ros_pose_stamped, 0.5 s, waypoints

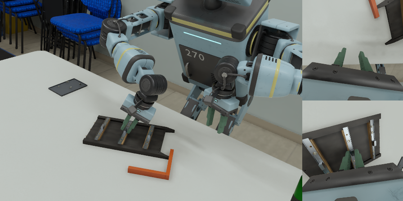R 541 -46 800, 19 -35 -92, 42 -82 40, 14. L 403 226 878, -1 0 -100, -24 -97 0, 40. Base. Camera 1244 572 1461, -70 -51 -50, -63 77 8
right_pose: {position: {x: 0.5410, y: -0.0456, z: 0.8000}, orientation: {x: 0.952, y: 0.229, z: 0.052, w: 0.195}}
right_gripper: {position: 0.0142}
left_pose: {position: {x: 0.4029, y: 0.2262, z: 0.8780}, orientation: {x: -0.992, y: 0.123, z: 0.003, w: 0.001}}
left_gripper: {position: 0.0400}
base: {forward: 0.0000, left: 0.0000, turn_left: 0.000}

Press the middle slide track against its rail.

right_pose: {position: {x: 0.5416, y: -0.0422, z: 0.8104}, orientation: {x: 0.953, y: 0.229, z: 0.050, w: 0.192}}
right_gripper: {position: 0.0205}
left_pose: {position: {x: 0.4030, y: 0.2262, z: 0.8779}, orientation: {x: -0.992, y: 0.123, z: 0.003, w: 0.001}}
base: {forward: 0.0002, left: -0.0001, turn_left: 0.000}
